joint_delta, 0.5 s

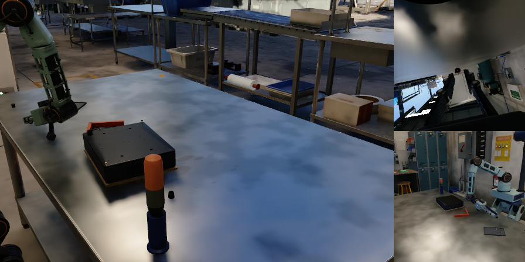R joints 27 58 14 115 54 64 14, 371 164 31, -18 92 -34, -98 -19 0, 30. Torso joints 282. Base. Camera 83 -1298 532, 55 74 -38, 80 -59 -1

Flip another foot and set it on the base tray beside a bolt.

R497503502501504493498501
